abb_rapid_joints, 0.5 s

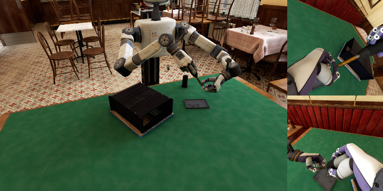R joints 67 22 -46 99 52 -81 72, 612 9 1032, -3 58 -81, 100 -2 -5, 26, tips 16 22 124, 24 62 125, 6 64 125, -10 43 56, -22 42 51. L joints 59 36 -57 69 122 -64 22, 605 84 907, -53 -79 -30, -84 44 33, 0, tips 19 -39 106, 19 -52 108, 7 -44 67, -10 -41 60, -22 -41 54. Torso joints 621. Base. Camera 1361 -492 1441, -80 22 -55, 29 96 -4
T_ROB_R: MoveAbsJ [66.7,21.9,-46.0,98.6,52.1,-81.1,71.6], vmax, fine, tool0;
T_ROB_R: g_MoveTo 25.7;
T_ROB_R: Set_thumb [15.5,22.3,124.1];
T_ROB_R: Set_index [24.2,61.8,125.5];
T_ROB_R: Set_middle [6.4,64.2,124.9];
T_ROB_R: Set_ring [-10.1,43.3,55.9];
T_ROB_R: Set_little [-21.9,42.1,50.6];
T_ROB_L: MoveAbsJ [59.0,35.8,-57.5,68.6,122.0,-64.1,21.7], vmax, fine, tool0;
T_ROB_L: g_MoveTo 0.0;
T_ROB_L: Set_thumb [18.8,-38.8,106.1];
T_ROB_L: Set_index [19.1,-51.8,107.6];
T_ROB_L: Set_middle [6.7,-43.9,66.7];
T_ROB_L: Set_ring [-9.8,-41.4,59.6];
T_ROB_L: Set_little [-21.5,-40.6,53.7];
Set_torso [620.7];
Set_base [0.0,0.0,0.0];

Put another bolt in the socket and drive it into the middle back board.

T_ROB_R: MoveAbsJ [66.8,21.9,-45.9,98.7,52.2,-81.2,71.6], vmax, fine, tool0;
T_ROB_R: g_MoveTo 11.2;
T_ROB_R: Set_thumb [18.3,45.3,118.1];
T_ROB_R: Set_index [21.9,49.9,121.4];
T_ROB_R: Set_middle [6.0,52.1,119.8];
T_ROB_R: Set_ring [-9.8,43.6,55.5];
T_ROB_R: Set_little [-21.3,41.3,51.1];
T_ROB_L: MoveAbsJ [59.0,35.8,-57.5,68.7,122.0,-64.0,21.7], vmax, fine, tool0;
T_ROB_L: g_MoveTo 0.6;
T_ROB_L: Set_thumb [17.8,-41.1,104.6];
T_ROB_L: Set_index [19.4,-49.5,105.9];
T_ROB_L: Set_middle [6.7,-43.7,69.0];
T_ROB_L: Set_ring [-9.8,-41.4,61.5];
T_ROB_L: Set_little [-20.7,-39.6,55.6];
